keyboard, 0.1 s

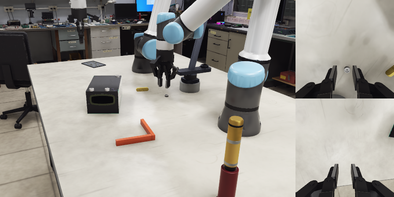R -337 239 1444, 1 100 1, 26 1 -97, 25. L 75 389 1200, 0 100 -1, -81 1 59, 31. Camera 471, 0 36 93, 100 -1 0

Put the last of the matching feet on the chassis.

L> d4 f8 w8 q2
